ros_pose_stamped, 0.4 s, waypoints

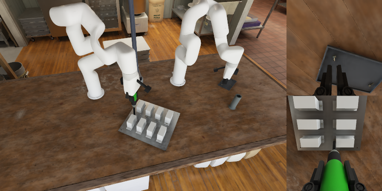R 367 -87 985, 4 6 -100, 79 -61 -1, 34. L 190 667 810, 3 4 -100, -80 60 0, 8. Camera 989 -172 1624, -68 16 -71, 22 98 0
right_pose: {position: {x: 0.3673, y: -0.0869, z: 0.9846}, orientation: {x: -0.897, y: -0.441, z: -0.029, w: 0.018}}
right_gripper: {position: 0.0337}
left_pose: {position: {x: 0.1901, y: 0.6671, z: 0.8102}, orientation: {x: -0.449, y: 0.893, z: 0.012, w: 0.021}}
left_gripper: {position: 0.0080}

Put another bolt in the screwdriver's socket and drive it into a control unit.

right_pose: {position: {x: 0.3673, y: -0.0869, z: 0.9856}, orientation: {x: -0.897, y: -0.441, z: -0.029, w: 0.017}}
right_gripper: {position: 0.0000}
left_pose: {position: {x: 0.1889, y: 0.6683, z: 0.7887}, orientation: {x: -0.449, y: 0.893, z: 0.014, w: 0.022}}
left_gripper: {position: 0.0090}
